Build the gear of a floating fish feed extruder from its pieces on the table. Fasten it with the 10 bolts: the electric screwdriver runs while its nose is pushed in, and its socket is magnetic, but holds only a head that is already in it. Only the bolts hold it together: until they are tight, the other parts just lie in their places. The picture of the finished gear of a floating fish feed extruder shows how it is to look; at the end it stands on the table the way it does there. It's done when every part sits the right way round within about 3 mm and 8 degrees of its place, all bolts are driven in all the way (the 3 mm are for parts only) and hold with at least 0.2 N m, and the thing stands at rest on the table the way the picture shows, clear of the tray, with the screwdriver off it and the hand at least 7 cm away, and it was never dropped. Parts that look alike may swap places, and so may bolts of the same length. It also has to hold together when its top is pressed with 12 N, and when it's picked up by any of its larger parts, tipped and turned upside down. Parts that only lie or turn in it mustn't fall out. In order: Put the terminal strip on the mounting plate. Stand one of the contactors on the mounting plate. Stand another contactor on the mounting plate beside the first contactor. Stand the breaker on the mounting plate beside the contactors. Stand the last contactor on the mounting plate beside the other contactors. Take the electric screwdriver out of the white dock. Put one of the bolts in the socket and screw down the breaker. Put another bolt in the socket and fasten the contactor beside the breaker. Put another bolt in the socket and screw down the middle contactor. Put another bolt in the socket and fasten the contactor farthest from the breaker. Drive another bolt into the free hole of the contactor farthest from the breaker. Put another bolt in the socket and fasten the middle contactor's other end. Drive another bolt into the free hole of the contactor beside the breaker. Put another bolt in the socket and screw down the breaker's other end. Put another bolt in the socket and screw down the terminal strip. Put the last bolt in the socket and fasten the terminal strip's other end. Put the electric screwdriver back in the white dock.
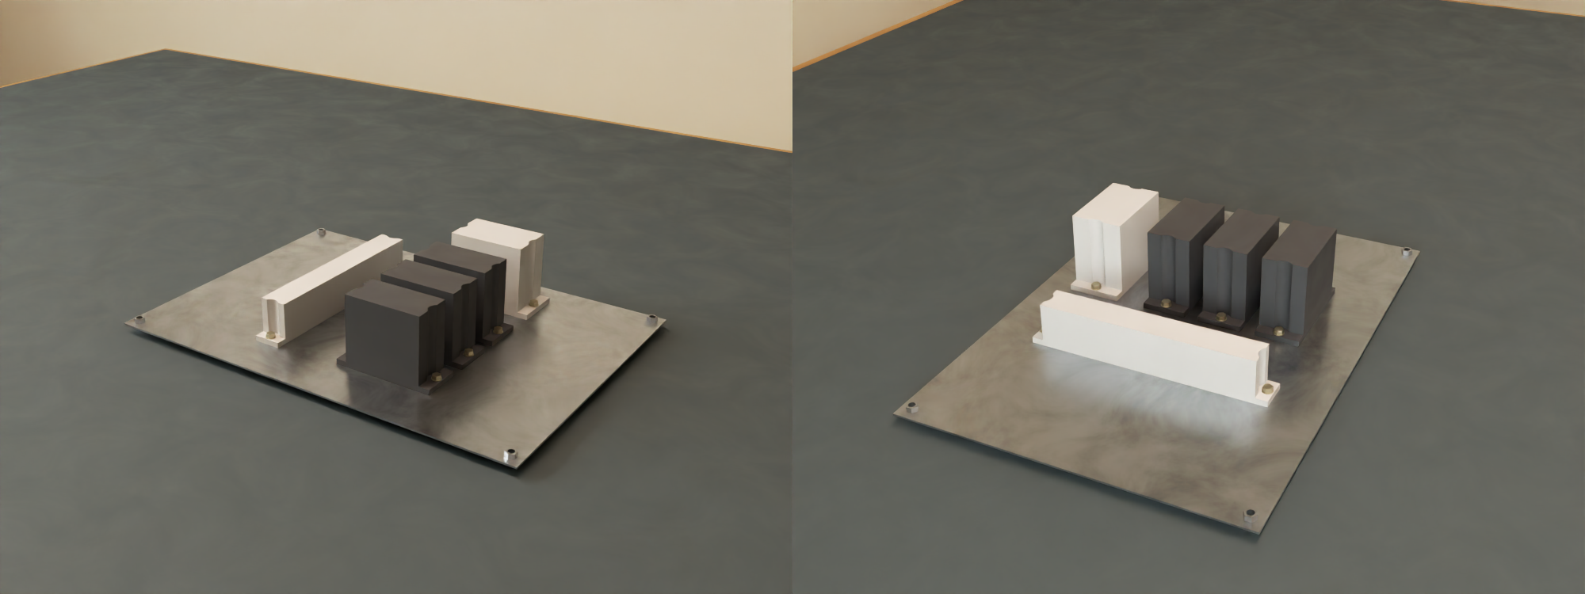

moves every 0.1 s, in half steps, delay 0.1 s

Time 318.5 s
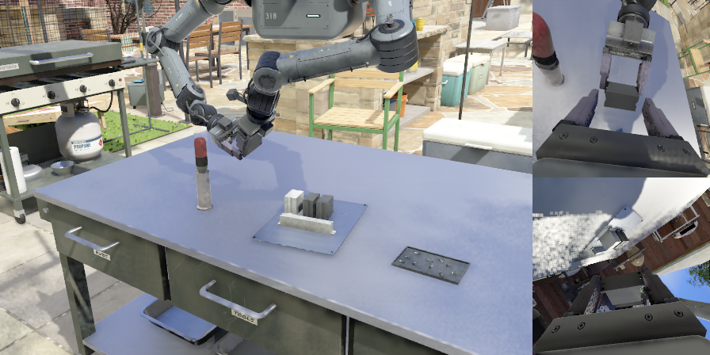C522 R485615600569532435572461557071e409548700 L487607593482570569572462558077e569537530

L497508510
L499502504
hold
L500500500500502500463
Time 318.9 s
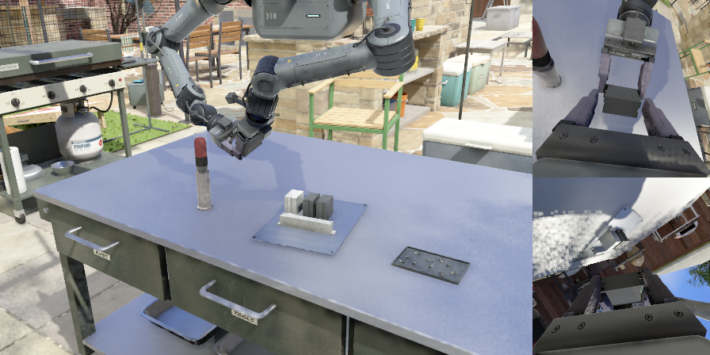C522 R485615600569532435572461557071e409548700 L486609595482570569572462558077e568538530

hold
hold
hold
hold
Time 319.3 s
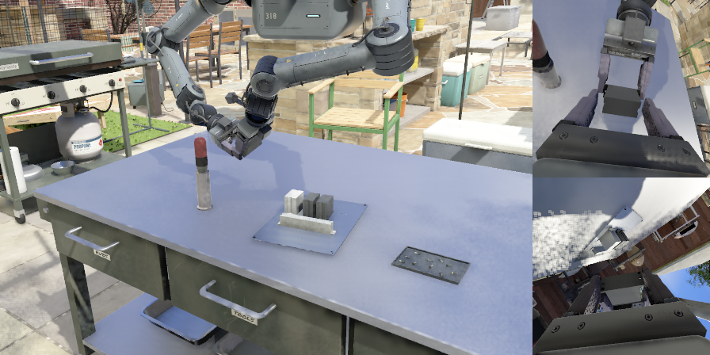C522 R485615600569532435572461557071e409548700 L486609595482570569573462557065e567538530

hold
hold
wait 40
R500500500500498500520
hold
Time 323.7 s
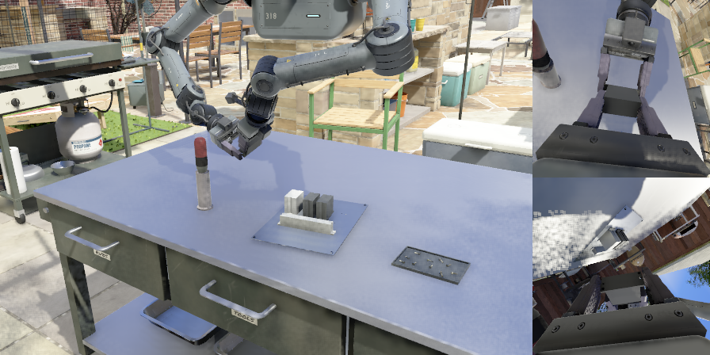C522 R485615600569532435572461557071e409548700 L486609595482570569573462557055e568538530

hold
hold
hold
hold
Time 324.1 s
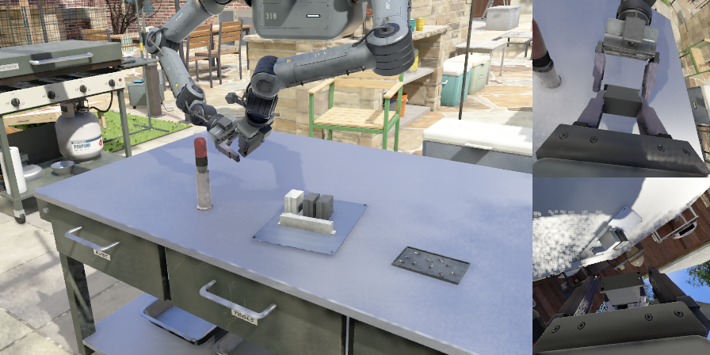C522 R485615600569532435572461557091e409548700 L486609595482570569573462557055e567538530

hold
R494496507
R485492517
R471488530
R459482539
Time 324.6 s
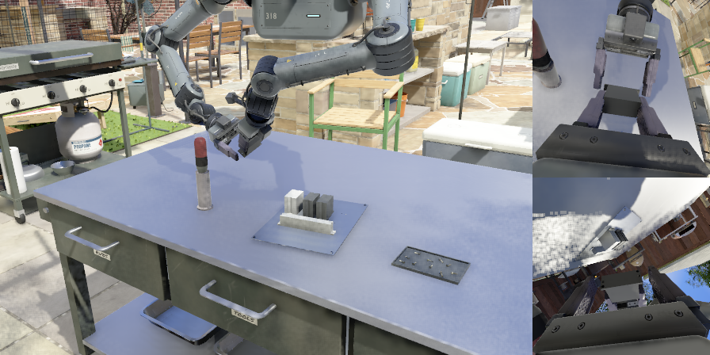C522 R483614603569532435572461558091e406543702 L486609595482570569573462557055e567538530

R461482537
R472486528
R484494514 L506494493
R495498505 L510486484
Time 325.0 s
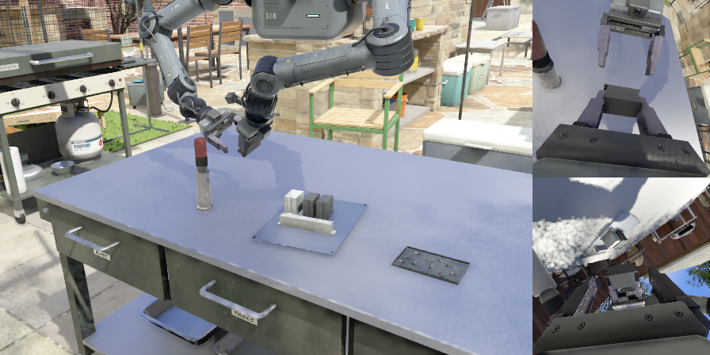C522 R476611610569532435572461557091e403534704 L486609595482570569573462557055e568538530

R500500500 L523486469495498497500
L539494454487496493500
L556506451482494491500
L570520454476492488500
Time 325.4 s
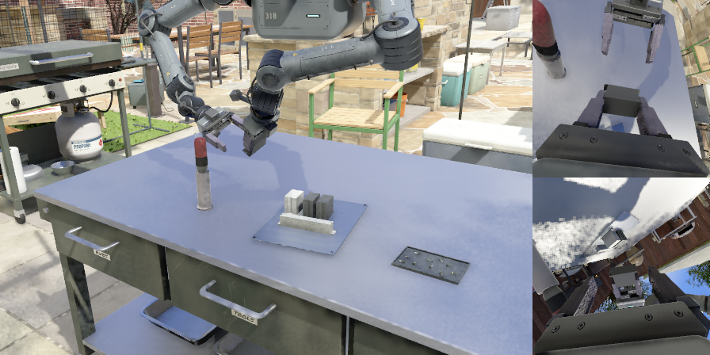C522 R475611610569532435572461557091e403534704 L493607587483575564570464561055e575533527

L575530458473490485500
L574534453473490485500
L575534452473492487500
L576532454472490488500
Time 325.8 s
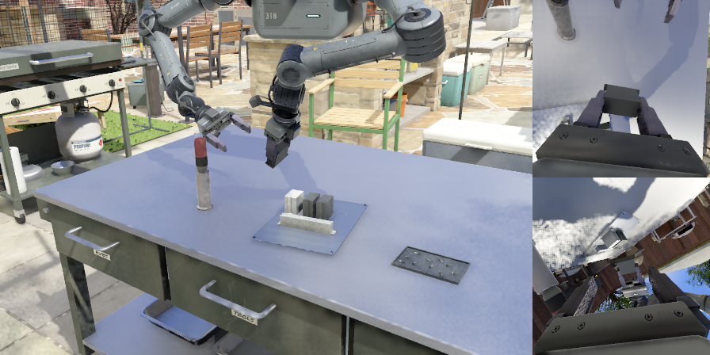C522 R475611611569532435572461558091e403534704 L509614576488588546562470573055e586530526

L578532454472490488500
L576534454472490488500
L572532453472488488500
L570528452472488488500e538488506
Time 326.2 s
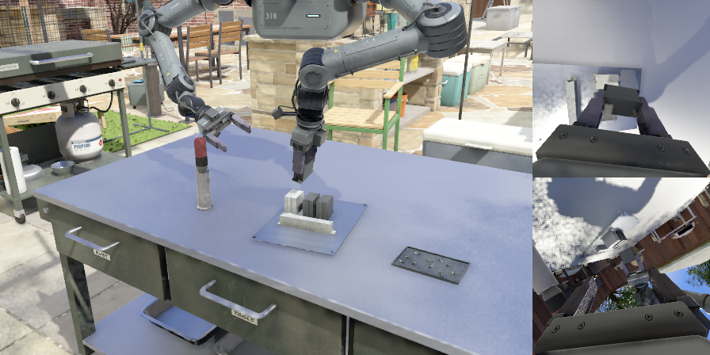C522 R475611610569532435572461558091e403534704 L526621566493597525553483583055e597528528

L568526454473490491500
L564526455475490491500
L552524466479492492500
L535516478485494496500
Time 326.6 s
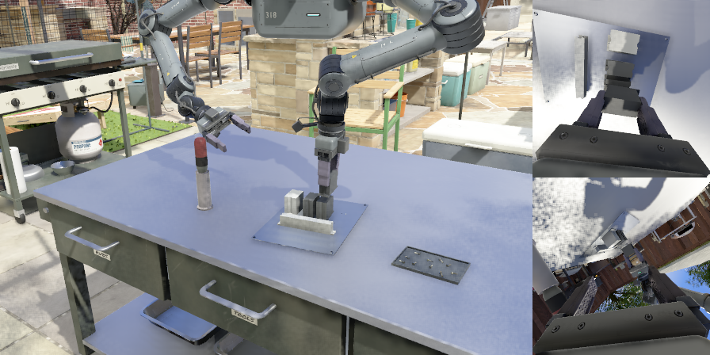C522 R475611610569532435572461558091e403534704 L541627556499600505545496589055e605527530

L520508489
hold
hold
hold
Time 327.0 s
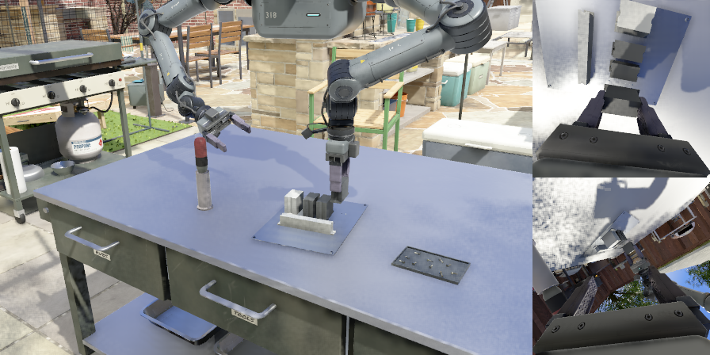C522 R475611610569532435572461558091e403534704 L545629554500600500544500590055e607527530

hold
hold
L500500500498500499500
hold
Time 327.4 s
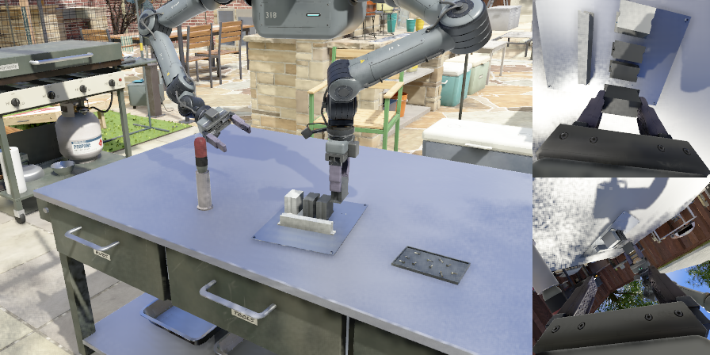C522 R475611610569532435572461558091e403534704 L545629554500600500544500590055e607527530

hold
hold
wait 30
L500506500
L498516499
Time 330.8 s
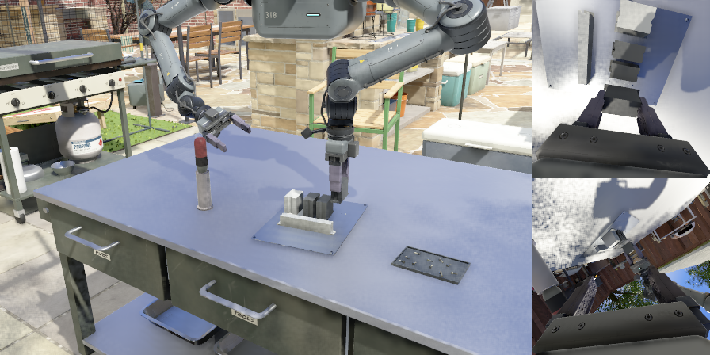C522 R475611610569532435572461557091e403534704 L545629554500600500544501590055e607527530

L498530501500502500500
L498544501
L498544501
L500534500
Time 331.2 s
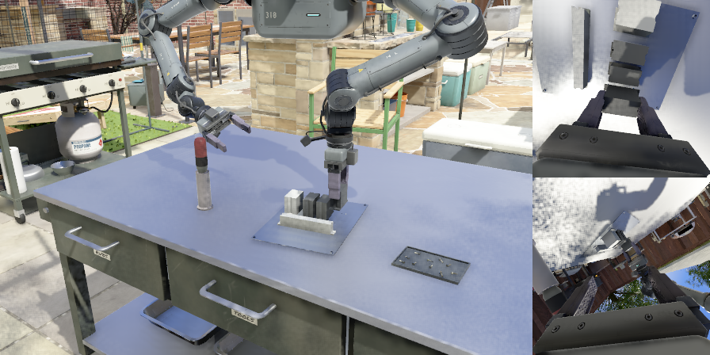C522 R475611610569532435572461557091e403534704 L544637554500600500544500590055e605532531

L500526500
L500520500
L500512500
hold
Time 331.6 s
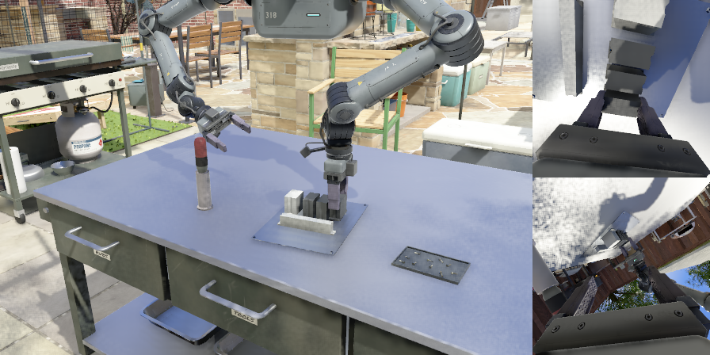C522 R475611610569532435572461557091e403534704 L544642554500600500544500590055e604534532

hold
hold
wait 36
L500500500
L500504500
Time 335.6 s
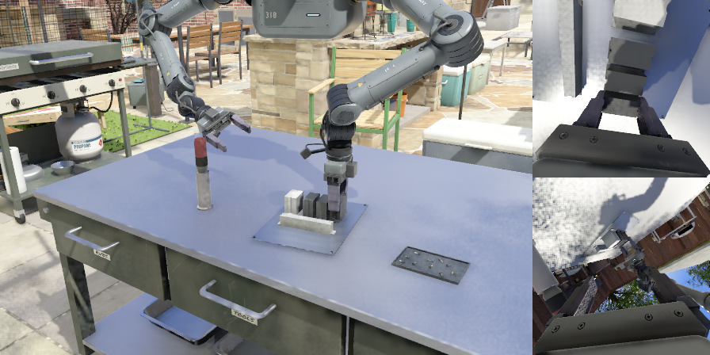C522 R475611610569532435572461557091e403534704 L544642554500600500544500590055e604534532

L500506500499500502500
hold
L500502500
L500504500
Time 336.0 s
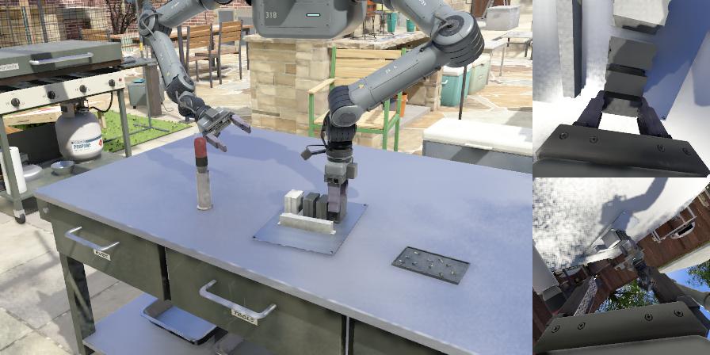C522 R475611610569532435572461558091e403534704 L544643554499600499544501590055e605535532

L500504500
L500506500
hold
hold
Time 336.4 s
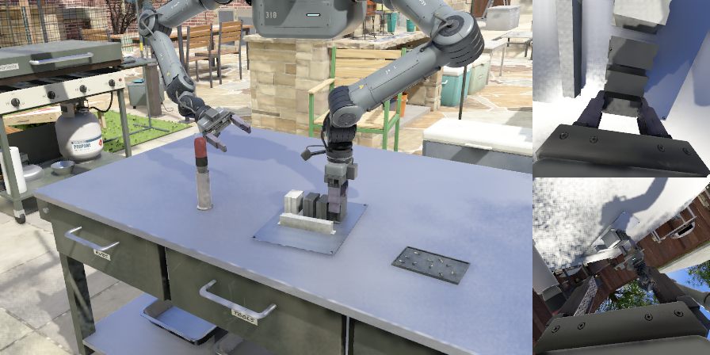C522 R475611610569532435572461558091e403534704 L544643554499600500544500590055e604535532

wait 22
L499504502
L499502502500500500516
hold
hold
hold
hold
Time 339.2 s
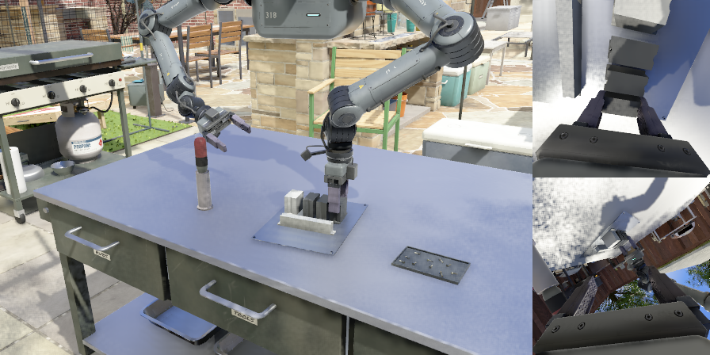C522 R475611610569532435572461558091e403534704 L545644554499600500544500590068e604535532

hold
L501498498
L501486498
L498472499
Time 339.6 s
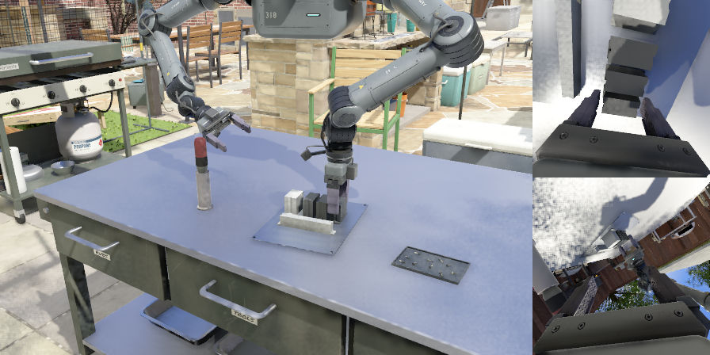C522 R475611611569532435572461557091e403533704 L544642554499600500544500590071e605534532

L498454499e505476489
L500444500
L502452501
L500470500
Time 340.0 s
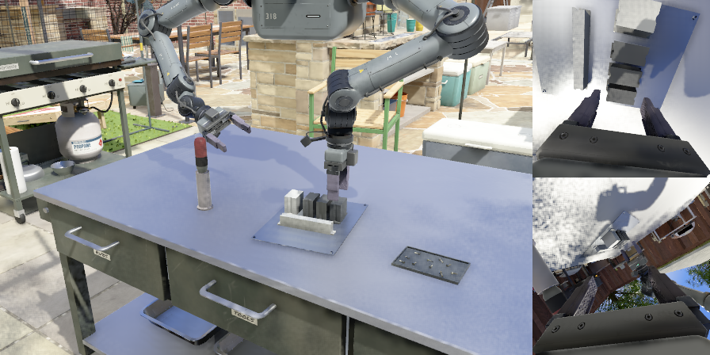C522 R475611610569532435572461558091e402534704 L544632554499600500544501590071e606529530

L500486500
hold
hold
hold
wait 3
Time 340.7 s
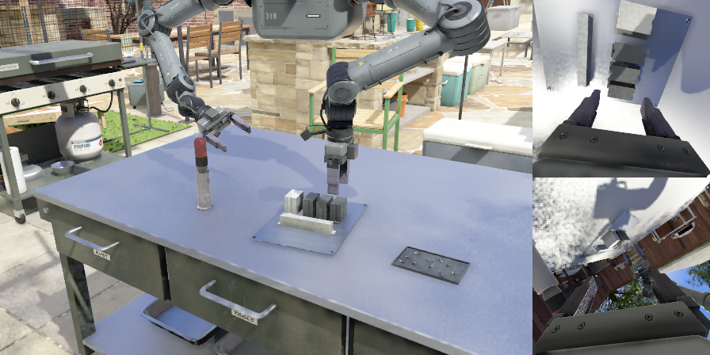C522 R475611610569532435572461557091e403534704 L544630554499600500544500590071e606528530

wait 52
L489494503500504500500
L475488508500510500500
L456478511500516500500
L438468515498522499503
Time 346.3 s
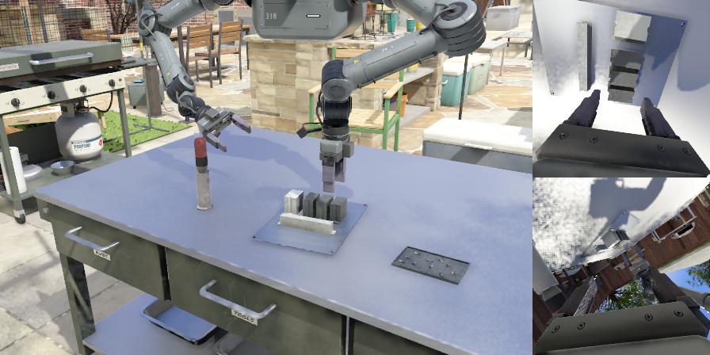C522 R475611610569532435572461557091e403534704 L539627555499600500551500586071e601528528

L425462519498528499500e412488479
L419458524500530500500e396468477
L419460524500530500500e391454482
L424462523500530500495e393450490
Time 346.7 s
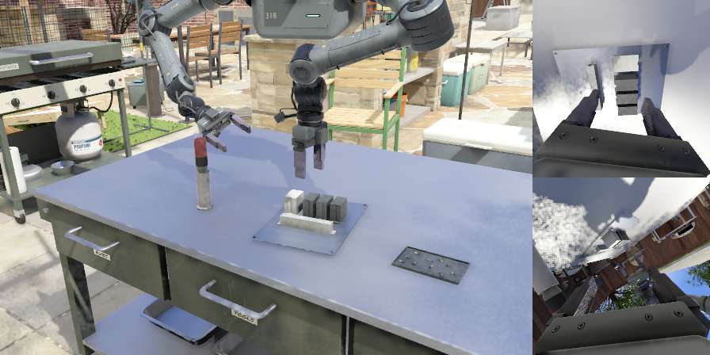C522 R475611610569532435572461557091e403534704 L521618560499600499569501573074e578522524

L423460525500530500500e397448498
L421458525501530498500e399446506
L419456524501530498500
L419456524500530500500e416456519
